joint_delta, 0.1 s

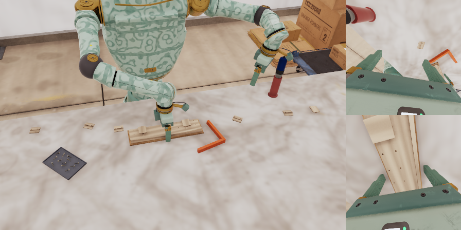R joints 88 7 -105 79 -124 86 -40, 487 5 777, -1 0 -100, 100 0 -1, 104. L joints 48 75 -28 106 136 -130 116, 419 433 944, -6 -12 -99, 70 -71 4, 110. Torso joints 270. Base. Camera 1366 -162 1711, -71 16 -69, 22 98 0

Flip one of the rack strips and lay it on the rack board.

R501501500504499501502500 L556407459486459437623500 B500500500
